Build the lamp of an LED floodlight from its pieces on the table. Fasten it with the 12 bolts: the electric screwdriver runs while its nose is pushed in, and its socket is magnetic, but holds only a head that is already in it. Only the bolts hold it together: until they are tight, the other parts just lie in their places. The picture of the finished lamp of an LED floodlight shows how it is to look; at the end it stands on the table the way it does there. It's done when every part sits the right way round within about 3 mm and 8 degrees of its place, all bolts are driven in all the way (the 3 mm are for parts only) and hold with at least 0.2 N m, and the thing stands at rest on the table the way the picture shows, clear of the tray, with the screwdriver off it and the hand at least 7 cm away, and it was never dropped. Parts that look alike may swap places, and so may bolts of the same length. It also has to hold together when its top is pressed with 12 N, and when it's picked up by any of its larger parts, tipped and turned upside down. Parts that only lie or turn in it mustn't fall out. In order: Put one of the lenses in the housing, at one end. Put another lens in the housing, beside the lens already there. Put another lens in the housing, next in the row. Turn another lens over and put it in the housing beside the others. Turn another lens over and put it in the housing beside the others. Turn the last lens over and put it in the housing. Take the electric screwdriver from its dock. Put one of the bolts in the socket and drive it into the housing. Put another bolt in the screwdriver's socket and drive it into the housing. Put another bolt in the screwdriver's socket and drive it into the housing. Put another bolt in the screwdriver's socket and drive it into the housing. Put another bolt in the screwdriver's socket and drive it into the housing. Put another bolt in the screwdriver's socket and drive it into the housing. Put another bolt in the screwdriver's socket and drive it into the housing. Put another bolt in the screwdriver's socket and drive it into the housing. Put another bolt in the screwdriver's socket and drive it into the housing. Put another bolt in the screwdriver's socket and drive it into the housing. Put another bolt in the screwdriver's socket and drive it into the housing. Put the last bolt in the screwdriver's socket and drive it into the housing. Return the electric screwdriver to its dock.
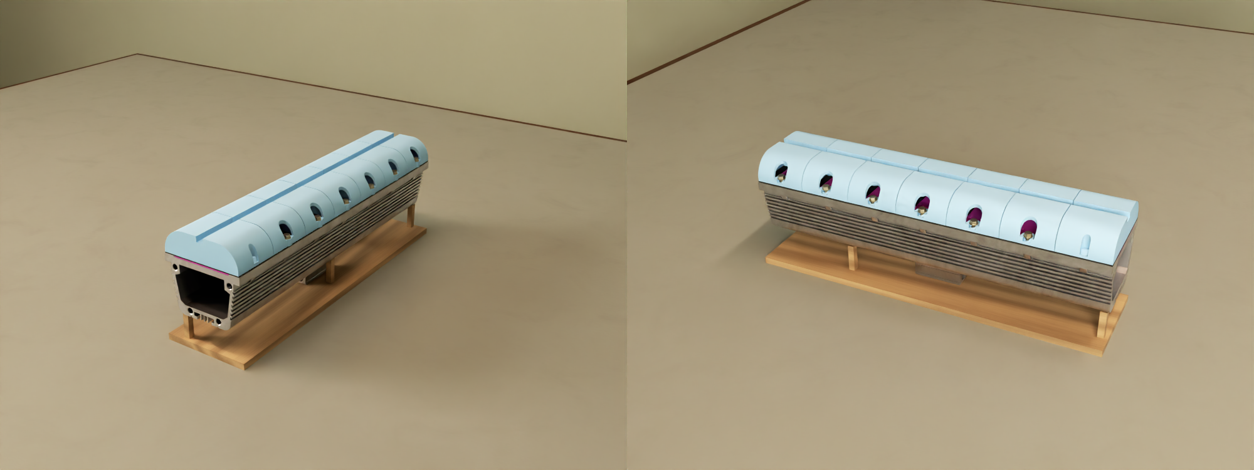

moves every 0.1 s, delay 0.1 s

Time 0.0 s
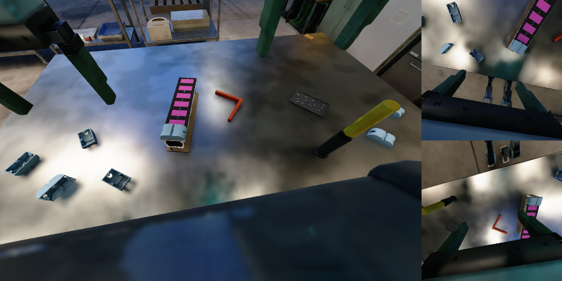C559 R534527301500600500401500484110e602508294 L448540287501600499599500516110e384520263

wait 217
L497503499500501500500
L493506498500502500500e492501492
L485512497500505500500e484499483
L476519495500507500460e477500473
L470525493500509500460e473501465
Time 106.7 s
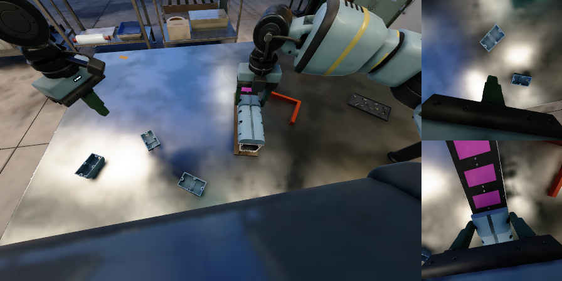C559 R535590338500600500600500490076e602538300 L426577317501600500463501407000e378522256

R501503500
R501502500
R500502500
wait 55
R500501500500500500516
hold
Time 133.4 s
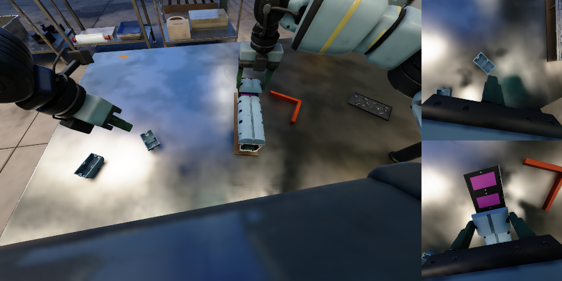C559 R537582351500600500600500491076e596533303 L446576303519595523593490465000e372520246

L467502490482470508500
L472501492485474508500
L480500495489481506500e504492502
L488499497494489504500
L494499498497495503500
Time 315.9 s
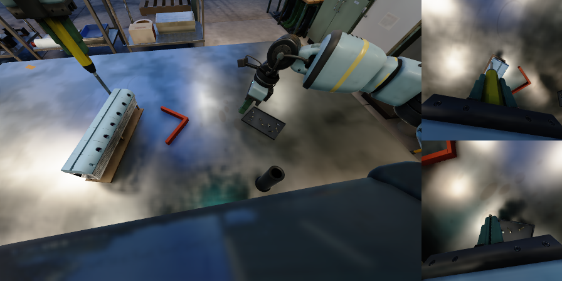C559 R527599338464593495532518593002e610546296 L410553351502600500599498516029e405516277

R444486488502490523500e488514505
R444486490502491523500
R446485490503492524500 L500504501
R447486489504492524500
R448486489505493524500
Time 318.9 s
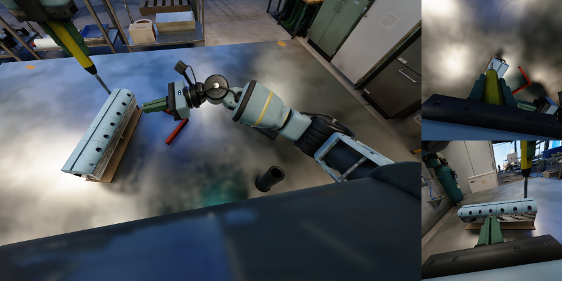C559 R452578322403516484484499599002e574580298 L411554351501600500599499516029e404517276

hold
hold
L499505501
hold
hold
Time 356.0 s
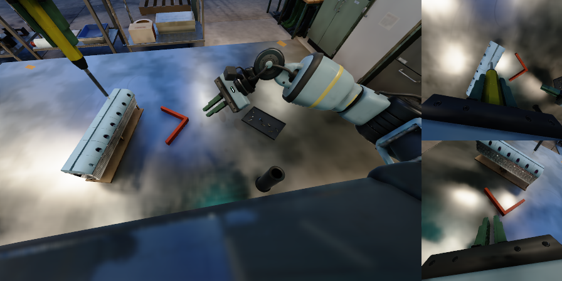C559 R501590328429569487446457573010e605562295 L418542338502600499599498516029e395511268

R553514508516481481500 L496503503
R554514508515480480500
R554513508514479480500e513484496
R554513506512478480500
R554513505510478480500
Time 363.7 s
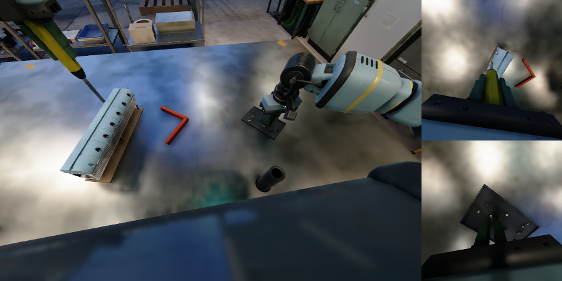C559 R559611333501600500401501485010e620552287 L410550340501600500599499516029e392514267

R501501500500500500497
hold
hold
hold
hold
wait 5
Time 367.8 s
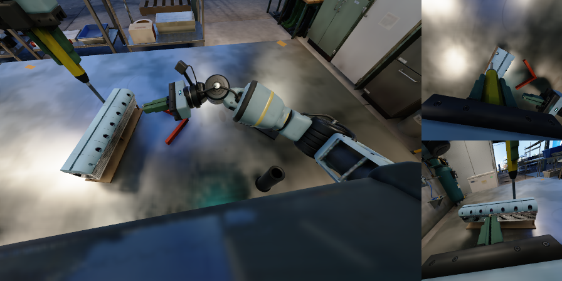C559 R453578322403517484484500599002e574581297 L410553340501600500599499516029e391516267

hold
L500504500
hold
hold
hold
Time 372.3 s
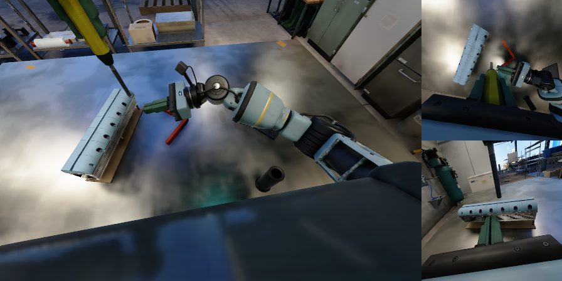C559 R453578322403517484484500599002e574581297 L446533327501600500599499516029e401504269

L518500494
L509502498
L503502499
hold
hold
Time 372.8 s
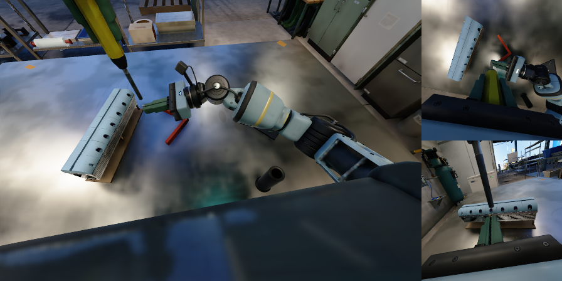C559 R453578322403517484484500599002e574581297 L452534325501600500599499516029e404503270

hold
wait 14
L500501498
L500504495
L500505495
L500505496
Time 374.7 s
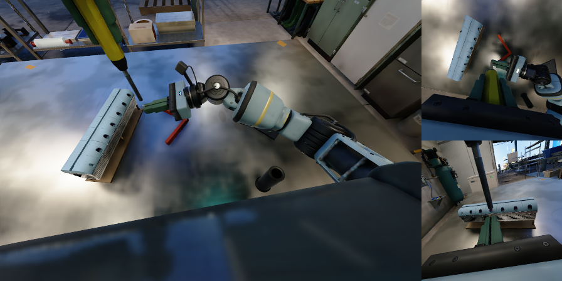C559 R453578322403517484484500599002e574581297 L452535324501600500599499516029e403503269

L501506498
L501506499
L500505499
L500504499
R500499500 L500504499
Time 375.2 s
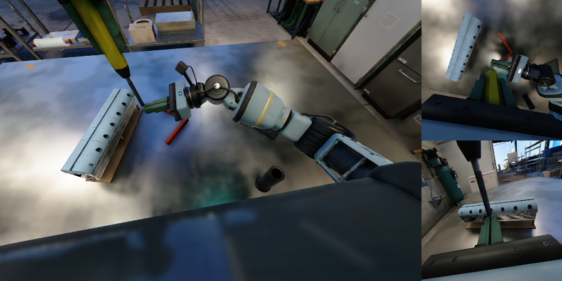C559 R453578322403517484484500599002e574581297 L452538323501600500599499516029e401505269

L500504500
L500504500
L500504500
L500504500
L499504500
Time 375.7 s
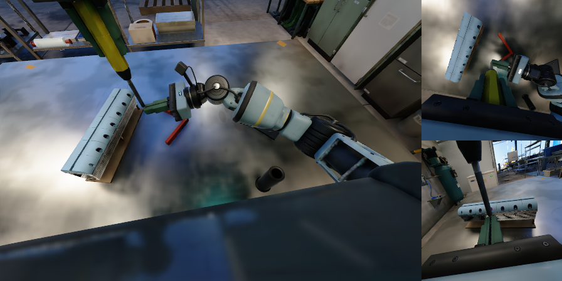C559 R453579322403518484484500599002e574581297 L452539323501600500599499516029e401506269

hold
L499502500
L500500500
R500499500500500501500 L500498500
R500499500 L500498500
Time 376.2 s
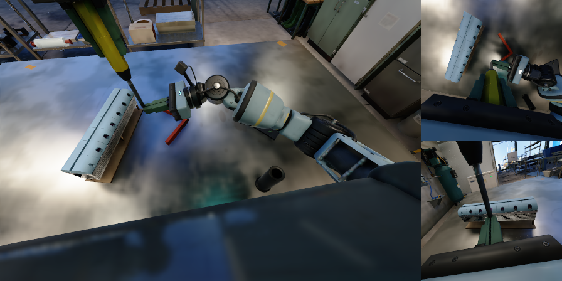C559 R453578322403517484484500599001e574580297 L452539323501600500599499516029e401506269

hold
hold
hold
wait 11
R500500499500500500514
R500500499500500500509
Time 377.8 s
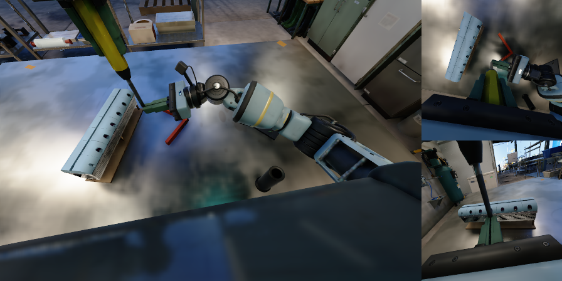C559 R453578322403517484484499599001e574581297 L452539323501600500599499516029e401506270

hold
hold
R501500501
R504500501 L498497499
R509500501500500499500 L495497499
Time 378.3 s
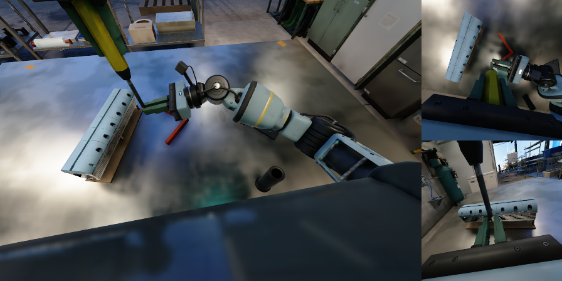C559 R453578322403516484484499599010e574581297 L452539323501600499599499516029e401506270

R519501501499501496500 L488497501
R529503503498501493500 L480499502e490500493
R539508504496502487500 L470500504
R545513503495502482500e538470504 L462501507
R547516502495503479500 L457504508
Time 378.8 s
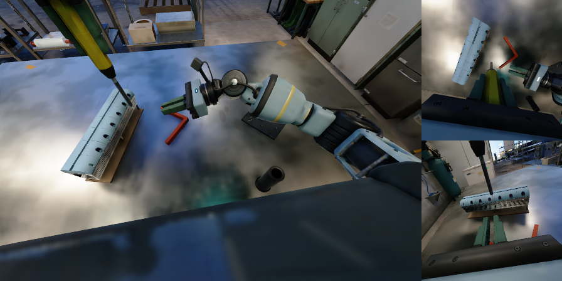C559 R468581323406530486487506599010e586576297 L441539324501600500599499516029e396506267

R548517502494504478500 L458506507
R550516504494505477500 L466508505
R552515506495506477500 L476507504
R552514506496506477500 L487506503e495501496
R552515505496507477500 L496504501
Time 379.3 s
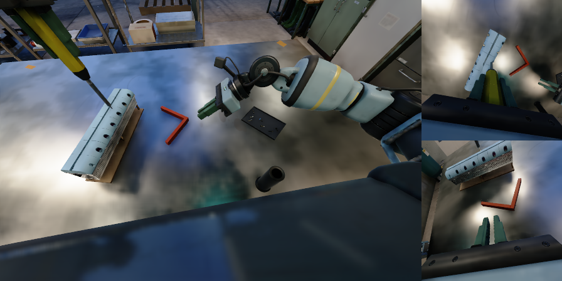C559 R495590325425565489502519598010e604559297 L423543328501600500599499516029e389511263

R552516505497508477500
R552516504497508477500
R552514503498508477500e514481494
R553513503499509477500
R555512503499509477500
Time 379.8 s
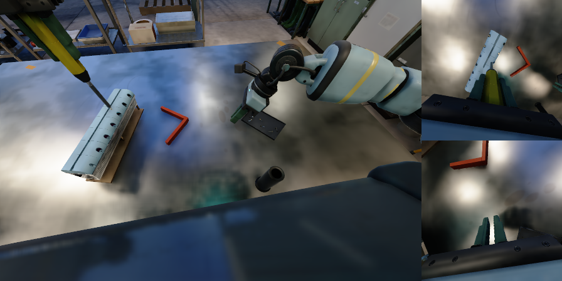C559 R524598327457590494526518595010e614549293 L422544328501600500599499516029e388511262

R556513504500510478500
R553513504501509479500 L500499500
R547512504501508481500
R535511503501506485500e504495497
R523511502501504490500
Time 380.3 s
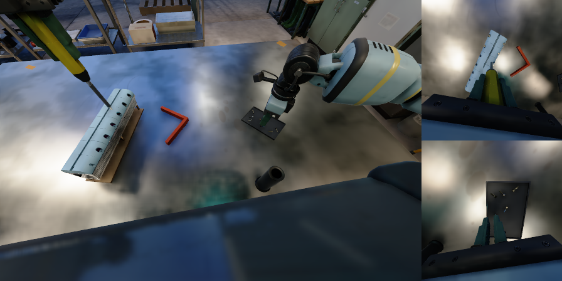C559 R552605329493600499547504588010e620544288 L422544328501600500599499516029e388511262

R512508501501502495500
R504506500500501498500
hold
hold
hold
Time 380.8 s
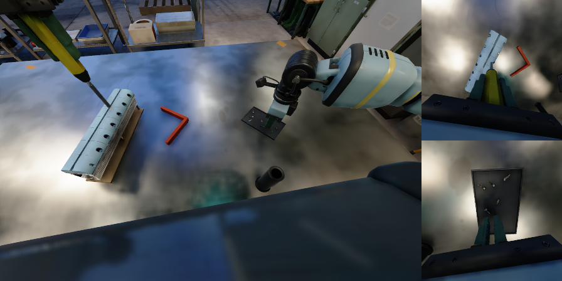C559 R557608329500600500550500587010e621544288 L422544328501600500599499516029e388511262

hold
hold
hold
hold
hold
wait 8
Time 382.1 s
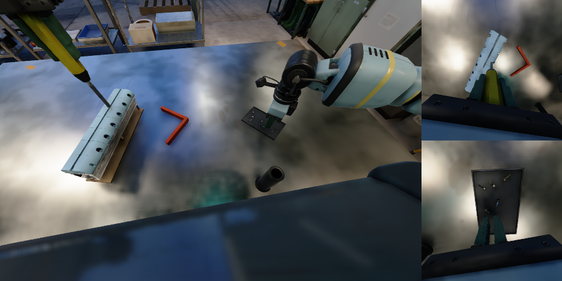C559 R557608329500600500550500587010e621544288 L422544328501600500599499516029e388511262

hold
hold
hold
hold
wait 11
R500500502500504500500
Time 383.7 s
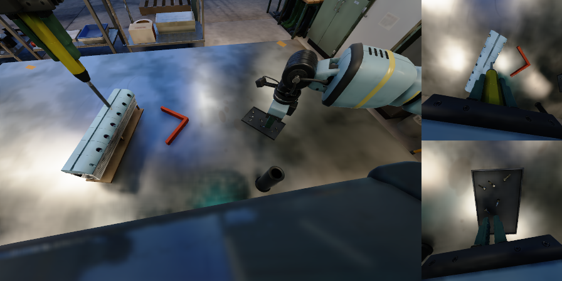C559 R557608329500600500550500587010e621544288 L422544328501600500599499516029e388511262

R499499504500509500500
R498499506500516500500
R497499508500523500500
R497500508500524500500
R497501507500522500500
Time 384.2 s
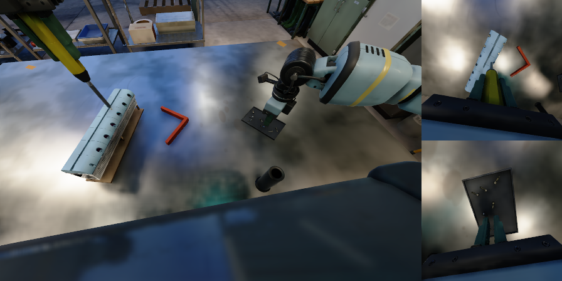C559 R556608332500600500569500573010e619544289 L422544328501600500599499516029e388511262

R498502505500516500500
R498502502500509500500
R499501501
hold
hold
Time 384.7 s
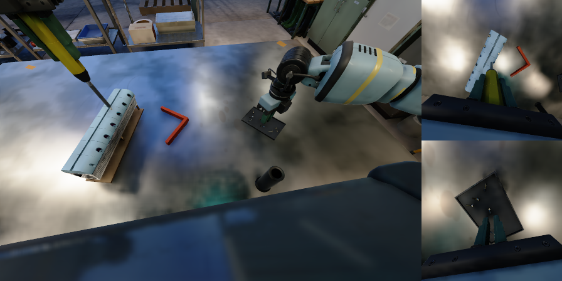C559 R555608334500600500585500553010e618545290 L422544328501600500599499516029e388511262

hold
hold
hold
hold
hold
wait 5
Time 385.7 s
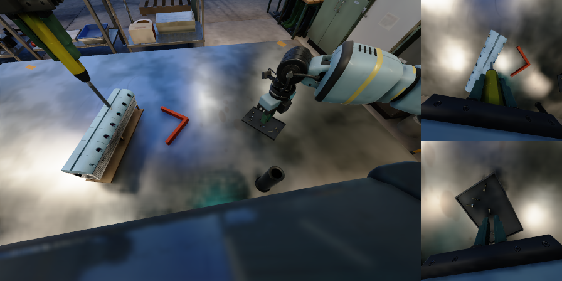C559 R555608334500600500585500553010e618545290 L422544328501600500599499516029e388511262

hold
hold
hold
hold
hold
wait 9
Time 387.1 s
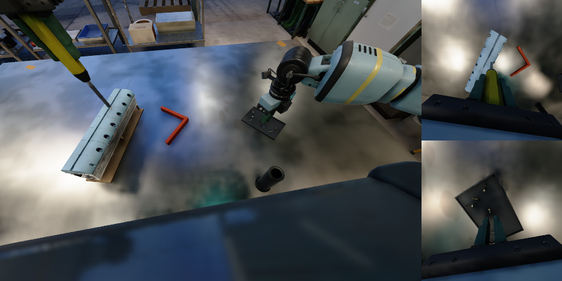C559 R555608334500600500585500553010e618545290 L422544328501600500599499516029e388511262

hold
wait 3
R500500501 L502500500
R498502503 L505501499
R496504505 L508503499
R497505505 L507506499
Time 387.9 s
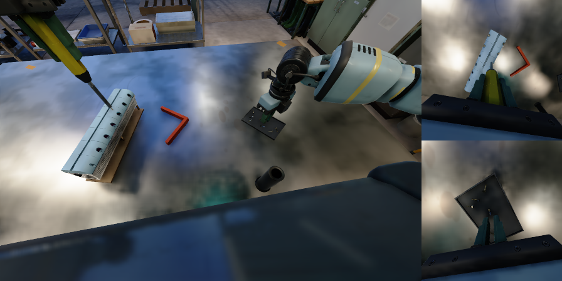C559 R554609335500600500585500553010e617545291 L423545328501600500599499516029e388511263

R498505504e497498503 L504509500
R499505502 L501509499
R500504500 L501508499
R500504499 L501505499
R500504499 L501504500
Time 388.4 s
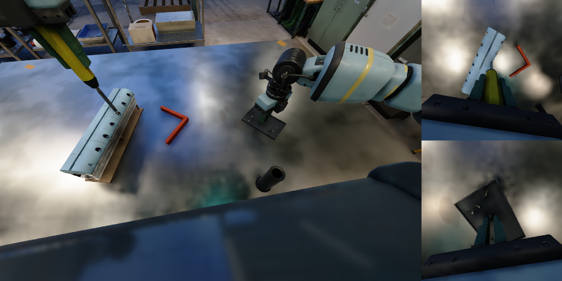C559 R553610336500600500585500553010e616545292 L426549327501600500599499516029e388513263

R500502499
L500500500
L500500500
hold
R500501499500500500500 L499500499
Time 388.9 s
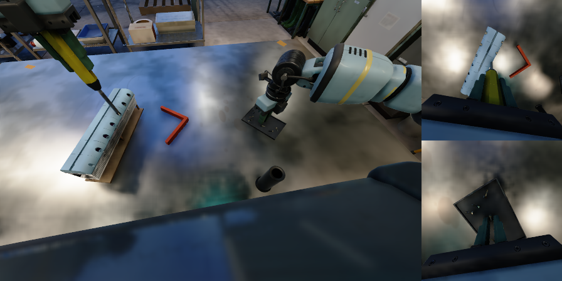C559 R553611336500600500585500553010e615545292 L426550327501600500599499516029e387514263

L500500499
L500500500
hold
hold
R500501499500500500496
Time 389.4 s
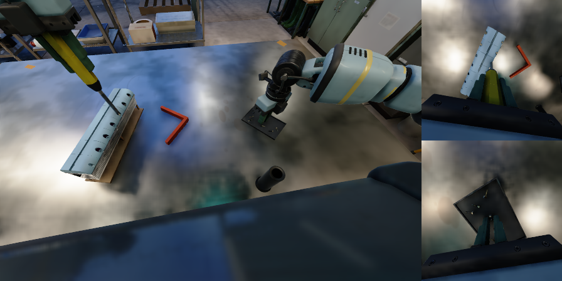C559 R553611336500600500584500553010e616545292 L426551327501600500599499516029e387514263

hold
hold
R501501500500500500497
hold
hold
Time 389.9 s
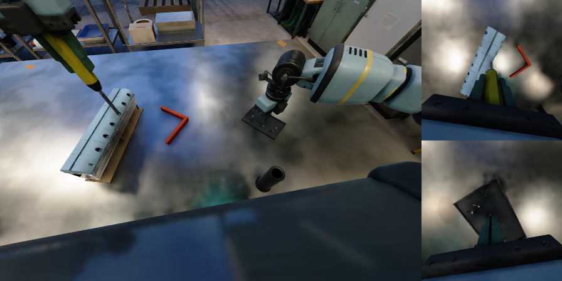C559 R553611336500600500584500554002e616545292 L426551327501600500599499516029e387514263

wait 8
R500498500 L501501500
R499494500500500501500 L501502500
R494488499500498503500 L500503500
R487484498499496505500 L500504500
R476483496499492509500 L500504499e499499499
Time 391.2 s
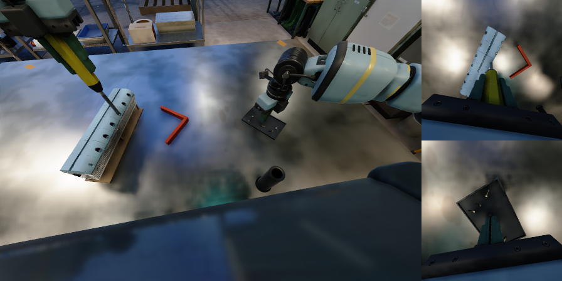C559 R552609336498600500584502555002e616545292 L426552327501600500599499516029e387515263

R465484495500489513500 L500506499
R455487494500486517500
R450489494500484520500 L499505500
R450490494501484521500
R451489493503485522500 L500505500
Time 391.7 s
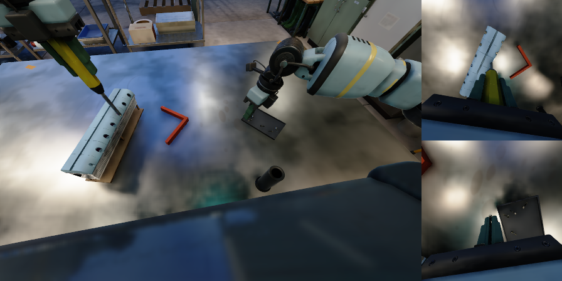C559 R532601333472596496566522572002e612546294 L426553327501600500599499516029e386515263

R452487492504485522500e492511503
R451485492505485522500
R451484492506487522500
R451486492507488522500 L500505500
R452486492508488522500 L500505500
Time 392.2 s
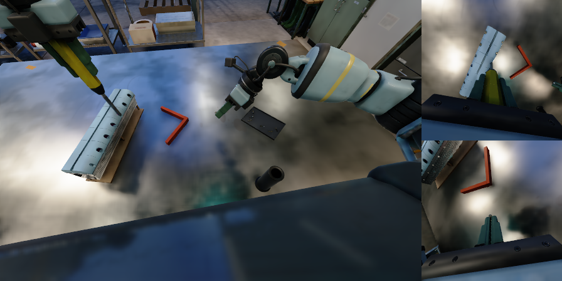C559 R505594329438578491531535588002e606554297 L426554327501600500599499516029e386515263

R453486492509489522500
R452486493510490523500
R452486494511491523500e476525502
R453486494511492523500
R454485494511494522500
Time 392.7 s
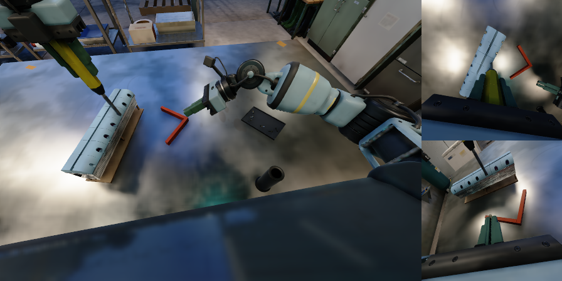C559 R479586325414549487499524597002e595567299 L426554327501600500599499516029e386515263

R456487494511495520500
R460489495510496517500
R468493496507497513500
R477496497504499509500
R487499498502500504500
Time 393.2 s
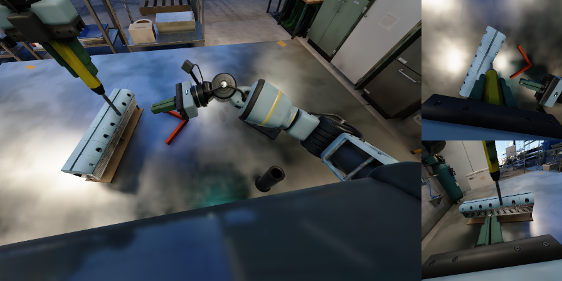C559 R456579323403520484484502599002e577581297 L426554327501600500599499516029e386515263

R494500499501500501500 L500505500
R497500500
hold
hold
hold
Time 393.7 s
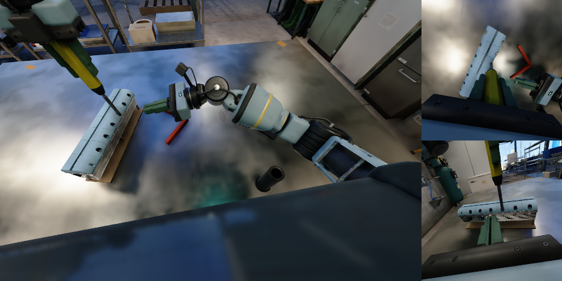C559 R452579322403516484484499599002e574583296 L426554327501600500599499516029e386515263

L499504500
hold
hold
L500504500
hold
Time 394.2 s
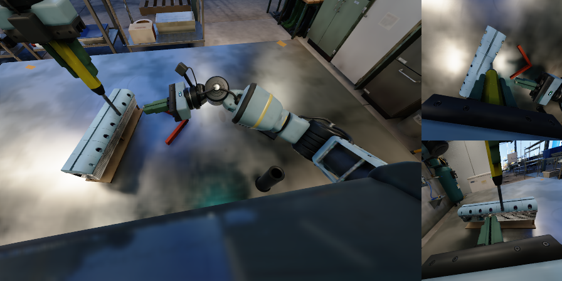C559 R452579322403516484484499599002e574583296 L426554327502600500599498516029e386515263

hold
hold
hold
hold
L500504500
